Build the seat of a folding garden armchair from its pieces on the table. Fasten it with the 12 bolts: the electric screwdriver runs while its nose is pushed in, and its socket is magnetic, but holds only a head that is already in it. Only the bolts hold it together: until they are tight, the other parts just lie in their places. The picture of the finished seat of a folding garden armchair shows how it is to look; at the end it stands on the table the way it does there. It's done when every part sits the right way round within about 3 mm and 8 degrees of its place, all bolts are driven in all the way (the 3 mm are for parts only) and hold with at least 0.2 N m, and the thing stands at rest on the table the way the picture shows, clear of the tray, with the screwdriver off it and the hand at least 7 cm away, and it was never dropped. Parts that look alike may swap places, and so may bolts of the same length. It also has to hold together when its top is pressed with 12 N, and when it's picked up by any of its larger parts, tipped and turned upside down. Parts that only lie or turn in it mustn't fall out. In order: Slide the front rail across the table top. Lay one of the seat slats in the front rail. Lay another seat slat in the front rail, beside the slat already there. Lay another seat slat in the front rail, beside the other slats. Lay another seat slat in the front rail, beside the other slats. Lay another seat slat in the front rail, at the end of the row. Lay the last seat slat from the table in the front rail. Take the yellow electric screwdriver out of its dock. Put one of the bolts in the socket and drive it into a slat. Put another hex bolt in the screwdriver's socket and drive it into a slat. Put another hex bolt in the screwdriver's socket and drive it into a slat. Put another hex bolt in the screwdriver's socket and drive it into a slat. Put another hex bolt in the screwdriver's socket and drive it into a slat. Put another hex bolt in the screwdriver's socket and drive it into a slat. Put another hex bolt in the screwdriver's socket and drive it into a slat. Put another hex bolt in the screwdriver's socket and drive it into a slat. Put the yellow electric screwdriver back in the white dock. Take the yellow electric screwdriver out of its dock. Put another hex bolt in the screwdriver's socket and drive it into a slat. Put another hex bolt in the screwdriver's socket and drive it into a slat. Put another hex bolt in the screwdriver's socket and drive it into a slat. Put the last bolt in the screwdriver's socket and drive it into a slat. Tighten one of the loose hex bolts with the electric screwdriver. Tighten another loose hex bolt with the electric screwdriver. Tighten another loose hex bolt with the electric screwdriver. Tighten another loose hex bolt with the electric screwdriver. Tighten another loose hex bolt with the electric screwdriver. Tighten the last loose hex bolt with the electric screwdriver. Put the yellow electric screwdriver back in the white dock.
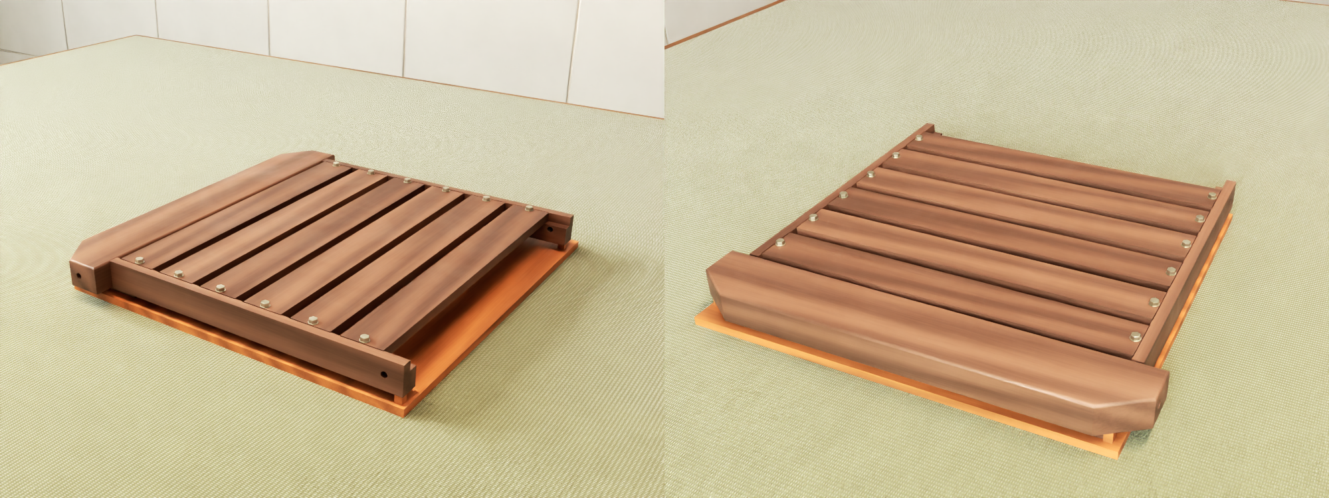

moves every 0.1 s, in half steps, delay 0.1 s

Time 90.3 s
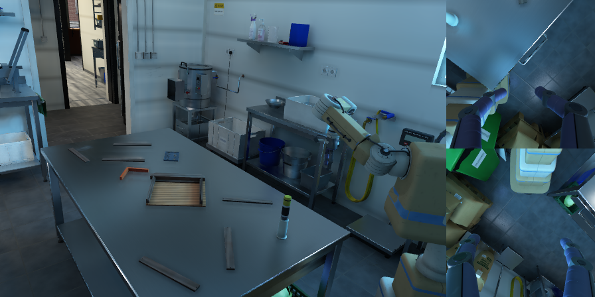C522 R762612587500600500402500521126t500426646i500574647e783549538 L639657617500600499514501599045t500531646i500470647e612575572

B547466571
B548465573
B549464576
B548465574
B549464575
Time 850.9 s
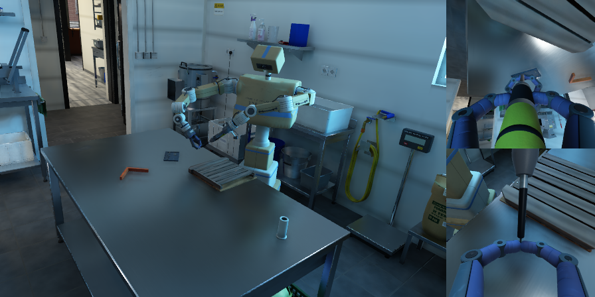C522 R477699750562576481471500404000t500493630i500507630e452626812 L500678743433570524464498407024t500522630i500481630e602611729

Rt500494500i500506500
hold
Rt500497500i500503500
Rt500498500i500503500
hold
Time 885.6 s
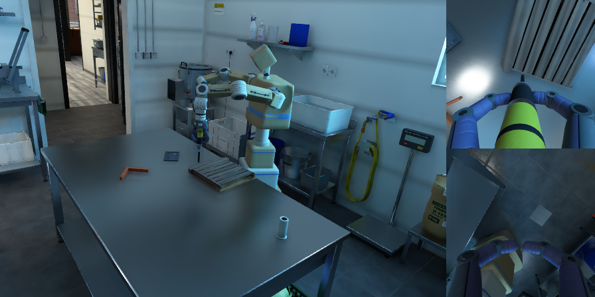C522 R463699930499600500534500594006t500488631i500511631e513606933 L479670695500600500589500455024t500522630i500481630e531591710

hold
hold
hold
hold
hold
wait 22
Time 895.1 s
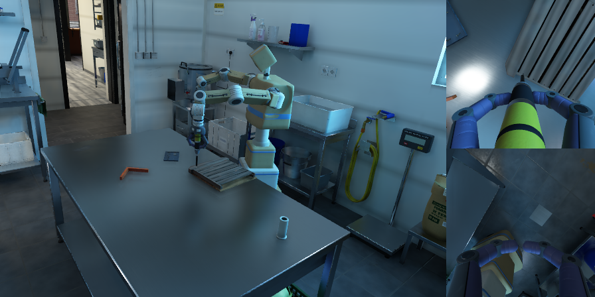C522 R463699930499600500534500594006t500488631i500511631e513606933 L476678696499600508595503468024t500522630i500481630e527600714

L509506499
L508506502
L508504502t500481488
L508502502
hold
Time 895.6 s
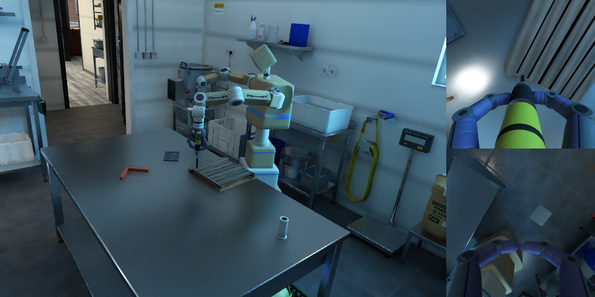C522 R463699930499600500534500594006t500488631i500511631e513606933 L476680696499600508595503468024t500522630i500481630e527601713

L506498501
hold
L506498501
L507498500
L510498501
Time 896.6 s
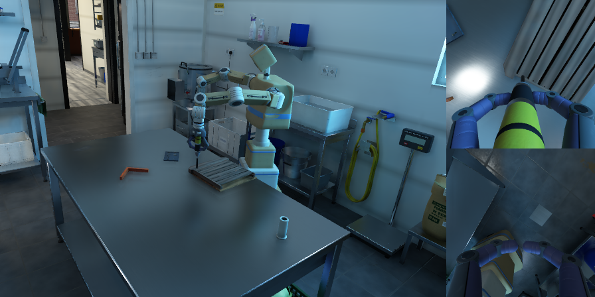C522 R463699930499600500534500594006t500488631i500511631e513606933 L476681696499600508595503468024t500522630i500481630e527601713

L508496497
hold
L508496502
hold
hold
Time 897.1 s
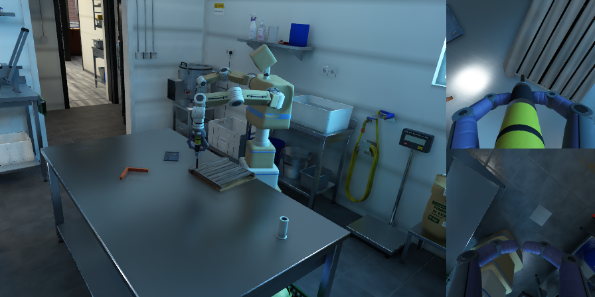C522 R463699930499600500534500594006t500488631i500511631e513606933 L476681696499600508595503468024t500522630i500481630e527602713

hold
hold
hold
hold
hold
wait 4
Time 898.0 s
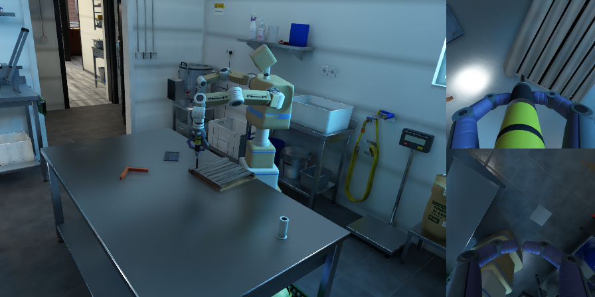C522 R463699930499600500534500594006t500488631i500511631e513606933 L476681696499600508595503468024t500522630i500481630e527602713

hold
hold
hold
hold
hold
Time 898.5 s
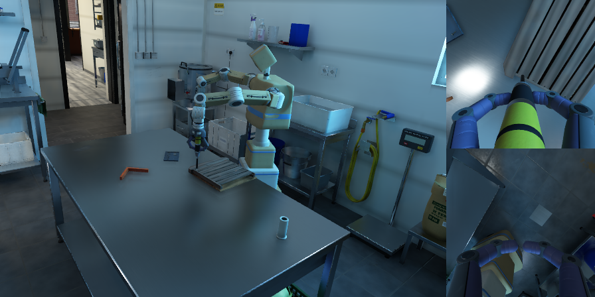C522 R463699930499600500534500594006t500488631i500511631e513606933 L476681696499600508595503468024t500522630i500481630e527602713

hold
hold
hold
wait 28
L507498503
L507500503
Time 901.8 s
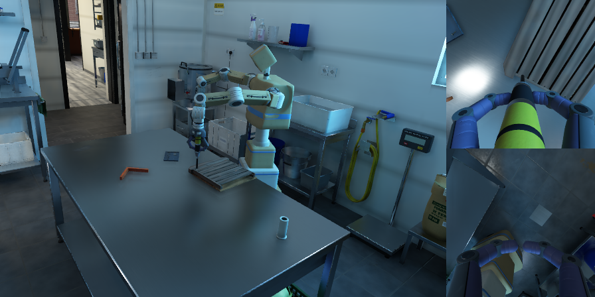C522 R463699930499600500534500594006t500488631i500511631e513606933 L476681696499600508595503468024t500522630i500481630e527602713

L507502500
L506502501
L507500503
hold
L507498503
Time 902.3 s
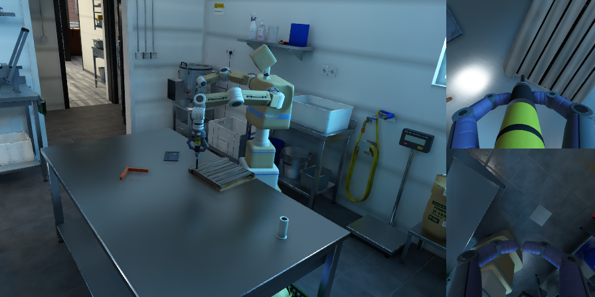C522 R463699930499600500534500594006t500488631i500511631e513606933 L476682696500600508595503468024t500522630i500481630e527602713

hold
L507500503
L506500501
L506500501
hold
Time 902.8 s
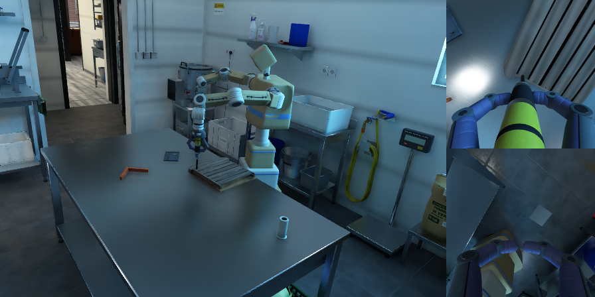C522 R463699930499600500534500594006t500488631i500511631e513606933 L476683696499600508595503468024t500521630i500481630e527603713

L507500503
L505500504
Lt500481489
hold
L507500500
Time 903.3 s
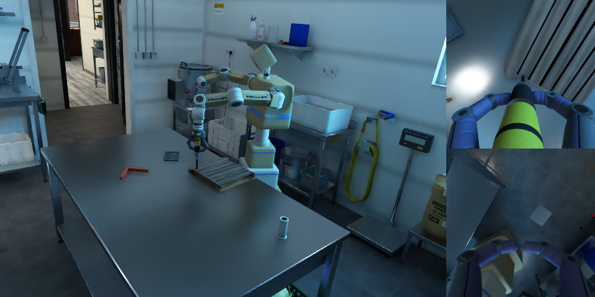C522 R463699930499600500534500594006t500488631i500511631e513606933 L476683697500600508595503468024t500521630i500481630e526603714

hold
L509500499
hold
L509500499
hold
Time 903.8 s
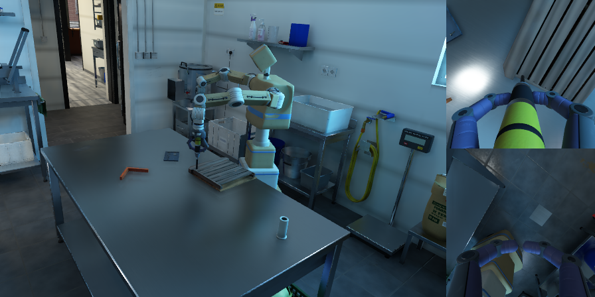C522 R463699930499600500534500594006t500488631i500511631e513606933 L476683697499600508595503468024t500521630i500481630e527603713

L508500497
hold
L506500501
hold
L507502503
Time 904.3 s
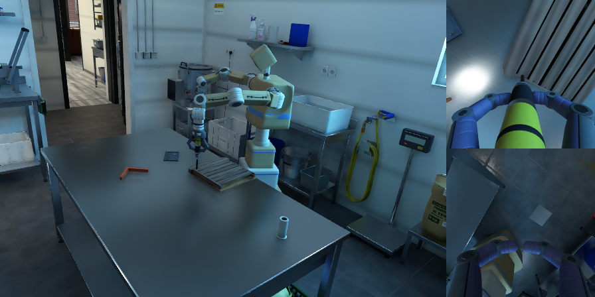C522 R463699930499600500534500594006t500488631i500511631e513606933 L476683696499600508595503468024t500521630i500481630e527603713

hold
hold
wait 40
L507498500
L507494500
hold
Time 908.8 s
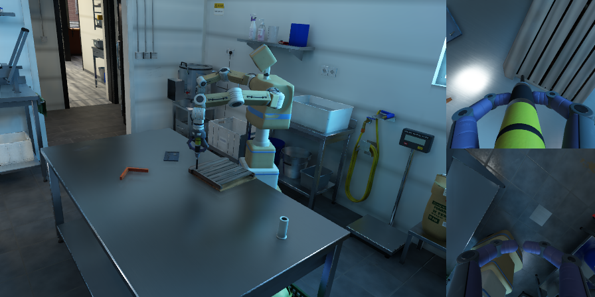C522 R463699930499600500534500594006t500488631i500511631e513606933 L476683697499600508595503468024t500522630i500481630e527603713

L507494503
L507496503
hold
L507498503
L507498503
hold
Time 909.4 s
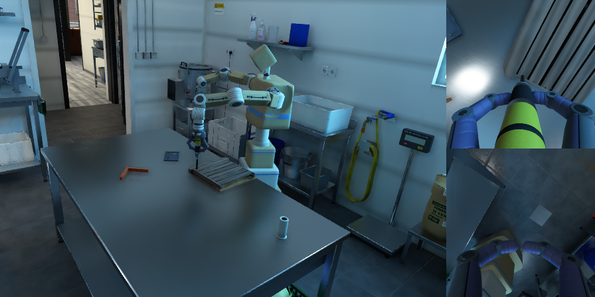C522 R463699930499600500534500594006t500488631i500511631e513606933 L476683697499600508595503468024t500522630i500481630e527602713

hold
L506498501
hold
L507498503
hold
hold
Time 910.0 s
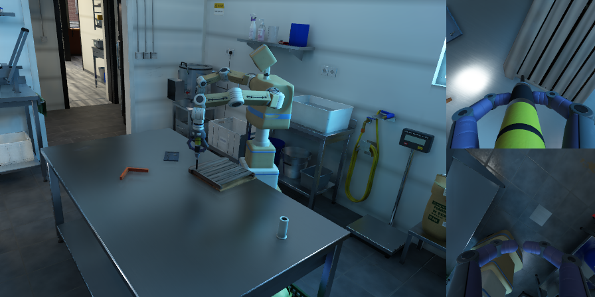C522 R463699930499600500534500594006t500488631i500511631e513606933 L476683697499600508595503468024t500522630i500481630e527603713

L507498500
hold
L509498499
hold
hold
L507500500
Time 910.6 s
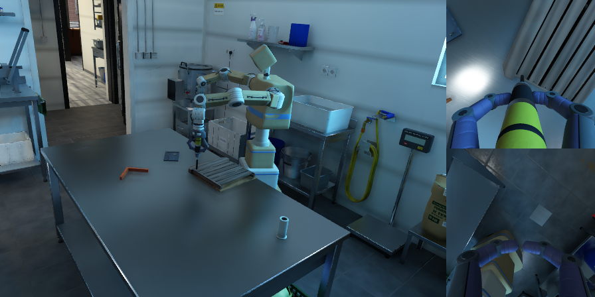C522 R463699930499600500534500594006t500488631i500511631e513606933 L476683697499600508595503468024t500522630i500481630e527602713

hold
L507500503
Li500529480
hold
hold
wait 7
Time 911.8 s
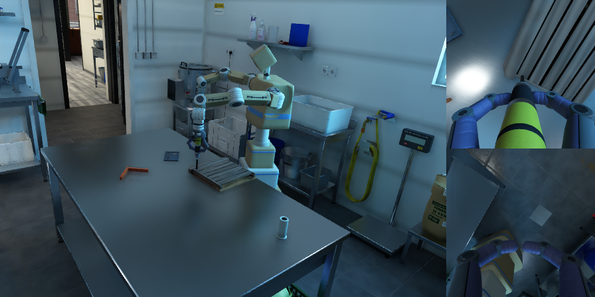C522 R463699930499600500534500594006t500488631i500511631e513606933 L476683697499600508595503468024t500522630i500481630e527603713

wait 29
Lt500481488
hold
hold
L507502500
L507504500
L506504501
L506506501
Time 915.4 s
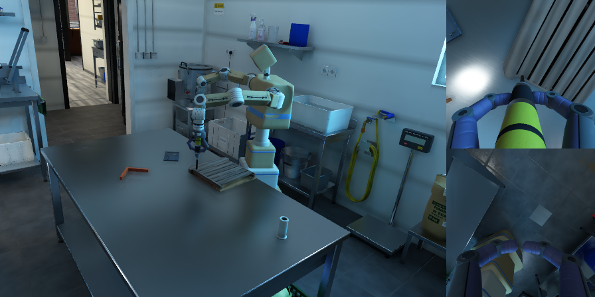C522 R463699930499600500534500594006t500488631i500511631e513606933 L476683697499600508595503468024t500522630i500481630e527603713

L506508501
hold
L507506500
Lt500481489
hold
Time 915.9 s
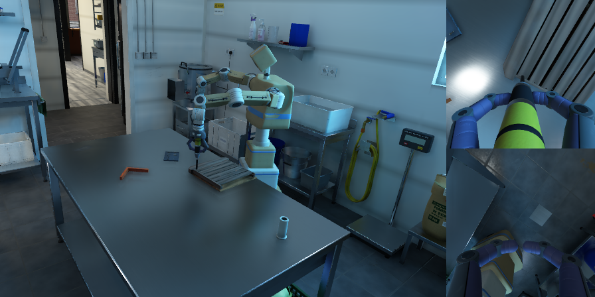C522 R463699930499600500534500594006t500488631i500511631e513606933 L476684697499600508595503468024t500521630i500481630e527603713

hold
hold
L506504501
hold
hold
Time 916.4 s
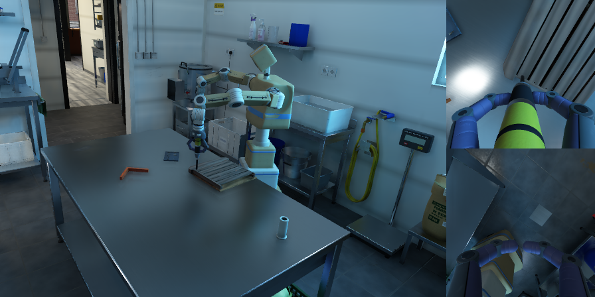C522 R463699930499600500534500594006t500488631i500511631e513606933 L476684697499600508595503468024t500521630i500481630e527603713

hold
hold
hold
hold
hold
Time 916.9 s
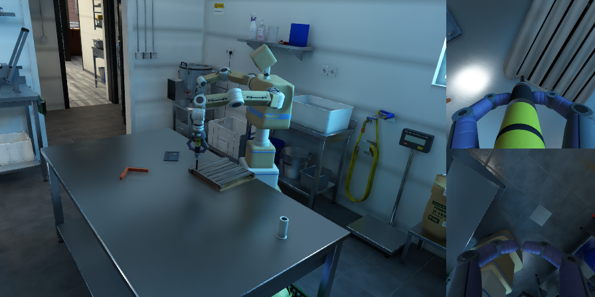C522 R463699930499600500534500594006t500488631i500511631e513606933 L476684697499600508595503468024t500521630i500481630e527604713

hold
hold
hold
hold
hold
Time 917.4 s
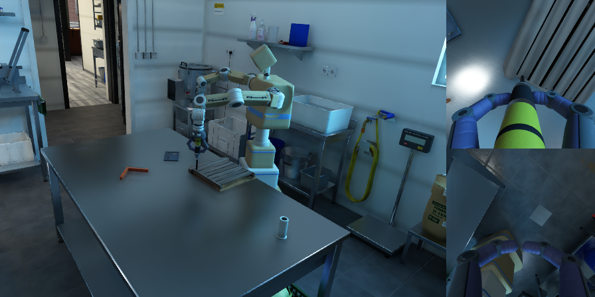C522 R463699930499600500534500594006t500488631i500511631e513606933 L476684697499600508595503468024t500521630i500481630e527604713

hold
hold
hold
hold
hold
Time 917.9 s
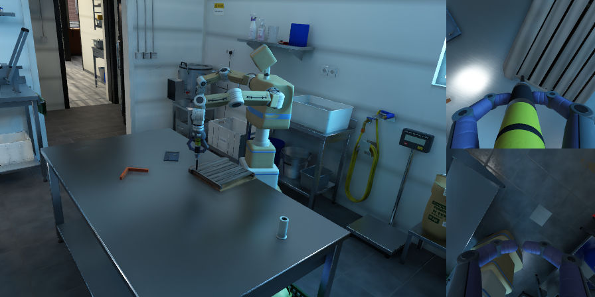C522 R463699930499600500534500594006t500488631i500511631e513606933 L476684697499600508595503468024t500521630i500481630e527604713

hold
hold
hold
hold
hold
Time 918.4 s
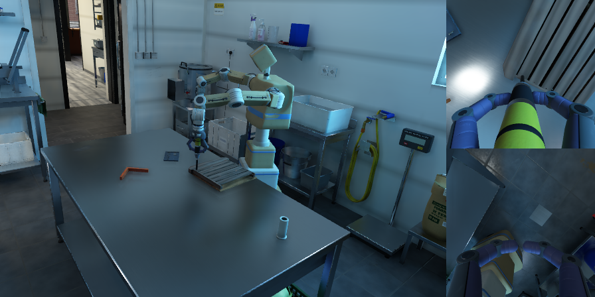C522 R463699930499600500534500594006t500488631i500511631e513606933 L476684697499600508595503468024t500521630i500481630e527604713

hold
hold
hold
hold
hold
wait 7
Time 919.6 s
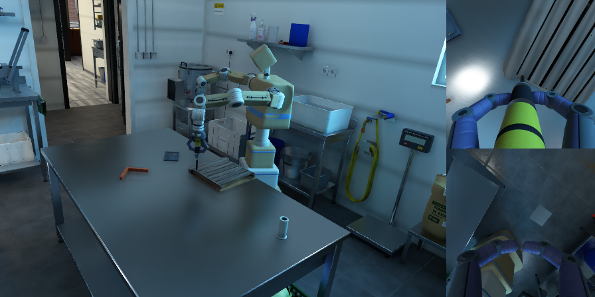C522 R463699930499600500534500594006t500488631i500511631e513606933 L476684697499600508595503468024t500521630i500481630e527604713

hold
hold
hold
hold
hold
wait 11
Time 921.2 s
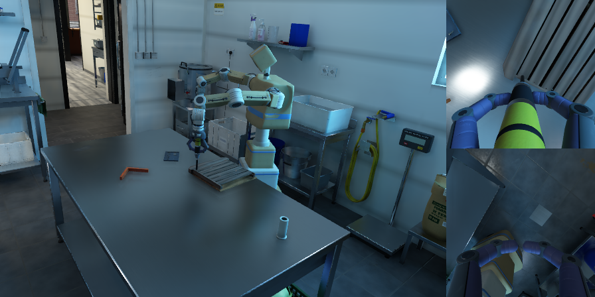C522 R463699930499600500534500594006t500488631i500511631e513606933 L476684697499600508595503468024t500521630i500481630e527604713

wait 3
L507508500
L507514500
L506516501
L506516501
L507516500
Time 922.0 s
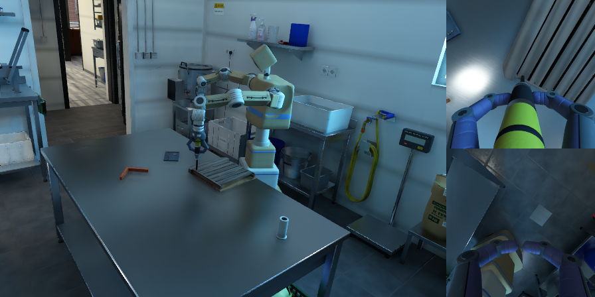C522 R463699930499600500534500594006t500488631i500511631e513606933 L476685697499600508595503468024t500522629i500481629e527604713

L507518500i500529481
hold
L507518500
hold
L506518498
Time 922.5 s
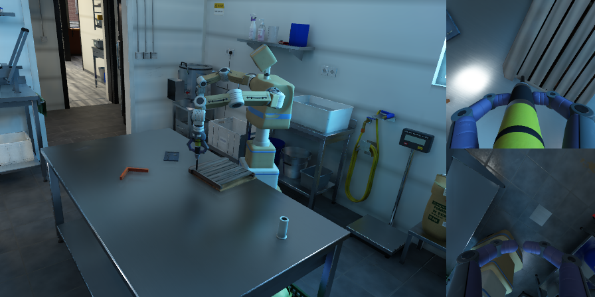C522 R463699930499600500534500594006t500488631i500511631e513606933 L476686697499600508595503468024t500522628i500480629e527605713

hold
hold
L506518501
hold
hold
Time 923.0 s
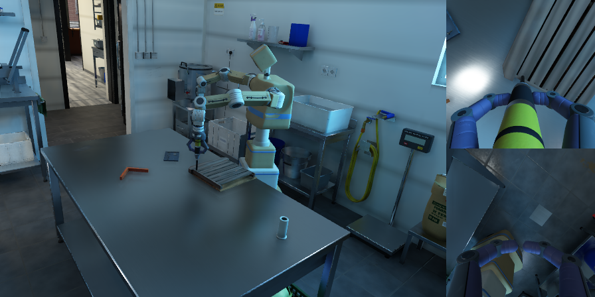C522 R463699930499600500534500594006t500488631i500511631e513606932 L476686697499600508595503468024t500522628i500480629e526605713

hold
L507518500
hold
hold
hold
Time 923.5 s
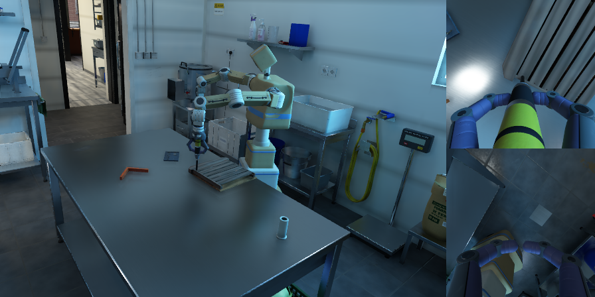C522 R463699930499600500534500594006t500488631i500511631e513606932 L476686697499600507595503468024t500522628i500480628e526605713

hold
hold
Le489526516
hold
hold
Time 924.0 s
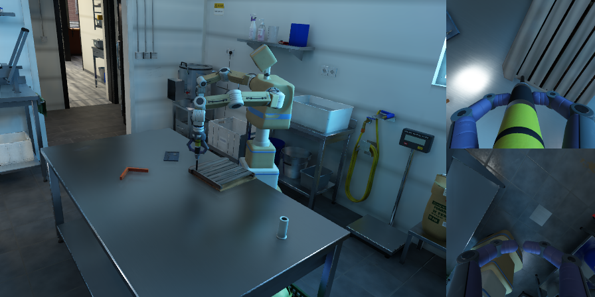C522 R463699930499600500534500594006t500488631i500511631e513606932 L476686697499600508595503468024t500522628i500480629e526606714

hold
hold
hold
hold
hold
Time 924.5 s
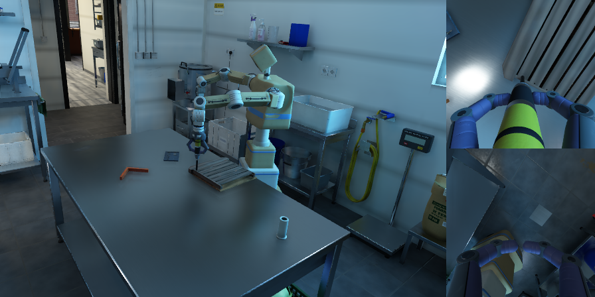C522 R463699930499600500534500594006t500488631i500511631e513606933 L476686697499600508595503468024t500522628i500480629e526607715

hold
hold
hold
hold
hold
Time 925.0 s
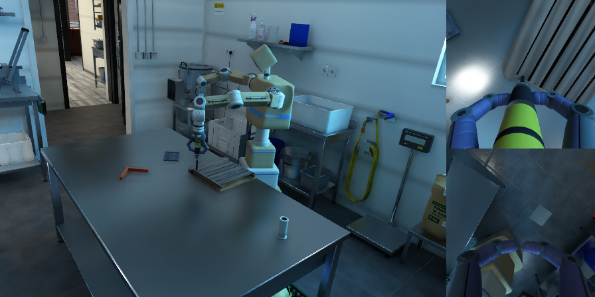C522 R463699930499600500534500594006t500488631i500511631e513606933 L476686697499600508595503468024t500522628i500480629e526607715

hold
hold
hold
hold
hold
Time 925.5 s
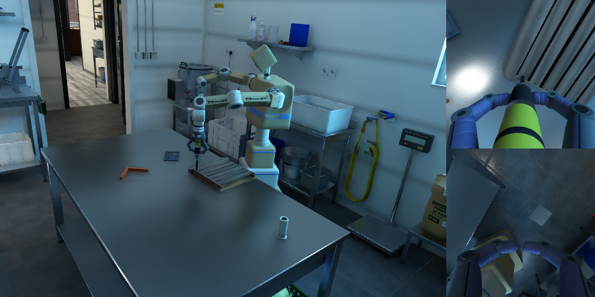C522 R463699930499600500534500594006t500488631i500511631e513606933 L476686697499600508595503468024t500522628i500480629e526607715

hold
hold
hold
hold
hold
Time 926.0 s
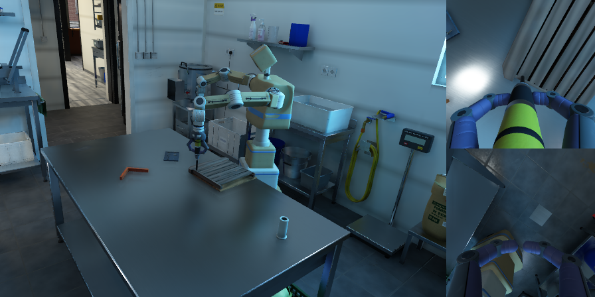C522 R463699930499600500534500594006t500488631i500511631e513606933 L476686697499600508595503468024t500522628i500480629e526607715

hold
hold
hold
hold
hold
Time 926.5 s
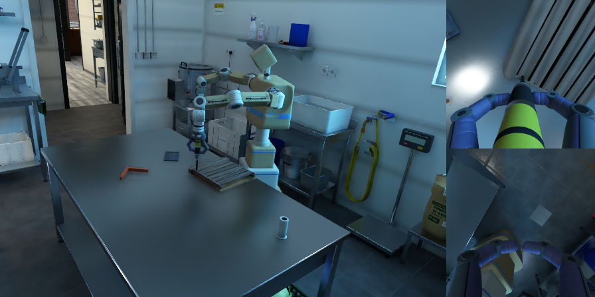C522 R463699930499600500534500594006t500488631i500511631e513606933 L476686697499600508595503468024t500522628i500480629e526607715

hold
hold
hold
hold
hold
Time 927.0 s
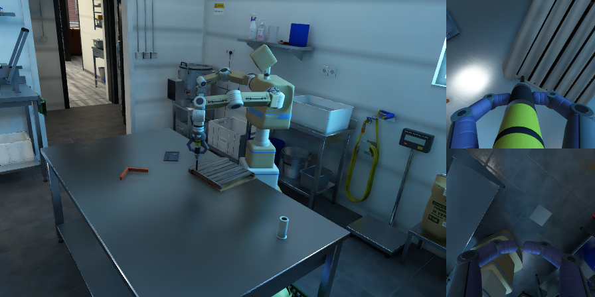C522 R463699930499600500534500594006t500488631i500511631e513606933 L476686697499600508595503468024t500522628i500480629e526607715

hold
hold
hold
L507514500502498499500
L507508500502492499500
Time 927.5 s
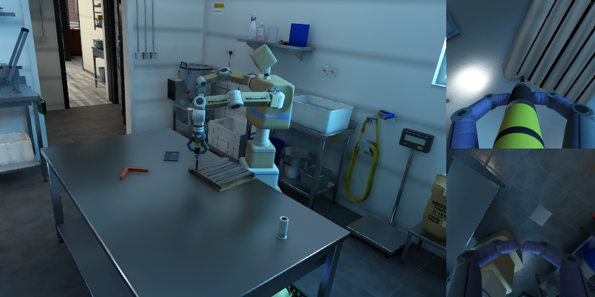C522 R463699930499600500534500594006t500488631i500511631e513606933 L476686697499600508595503468024t500522628i500480629e526607715

L507500500502490499500e503498493
L507494500502490499500
L507490500t500481489
L507492503501502502500
L507496503501502502500e504492495
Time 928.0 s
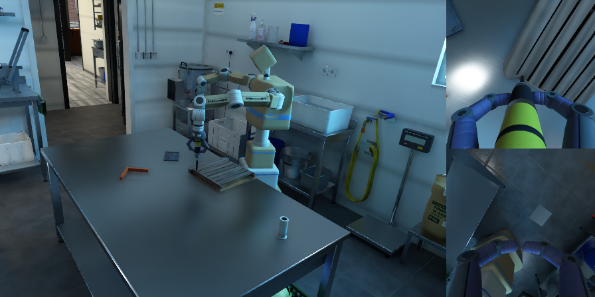C522 R463699930499600500534500594006t500488631i500511631e514606933 L476685697499600508597503474024t500522629i500481629e526605714

L507494500500494500500
L507492500
L508490502500502500500e502494499
L506488501501506502500
L507486500500502500500i500529480
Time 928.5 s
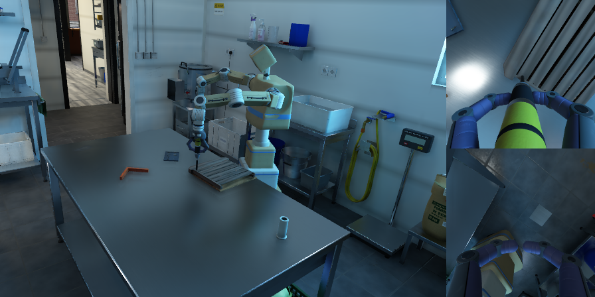C522 R463699930499600500534500594006t500488631i500511631e514606933 L476684697499600509597503475024t500522630i500481630e527603712

L505486497500496500500
L504490495
L504492495
hold
hold
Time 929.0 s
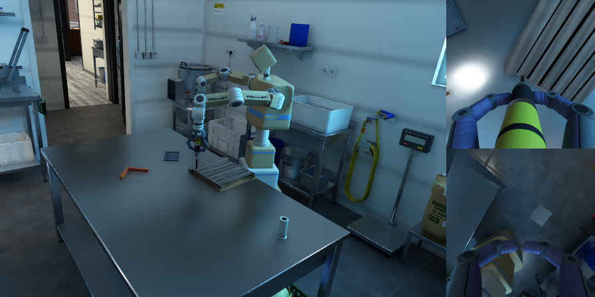C522 R463699930499600500534500594006t500488631i500511631e514606933 L476682695499600509597503475024t500522630i500481630e527603713

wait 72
Li500529479
hold
hold
hold
hold
hold
hold
hold
hold
L507492503498496501500
L509484506498480501500
L511474510500464500500e512480485
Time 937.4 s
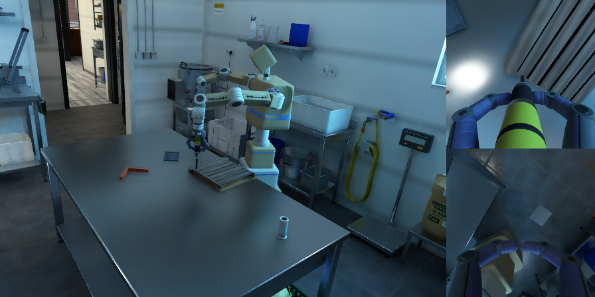C522 R463699930499600500534500594006t500488631i500511631e514606933 L476681695499600508597503478024t500522630i500481630e527602713

L513466513500450500500
L513460517500442500500e522468474
L513458517500440500500
L511464514503446501500e517474487
L509470511503456501500
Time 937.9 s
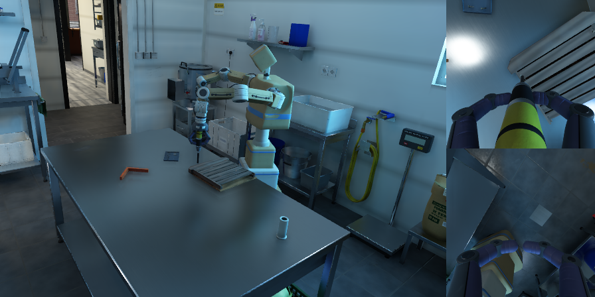C522 R463699930499600500534500594006t500488631i500511631e514606933 L477673699495600506597504524024t500522630i500481630e533595706

L510476508502468499500e507482500
L506484506500484500500
hold
hold
hold
hold
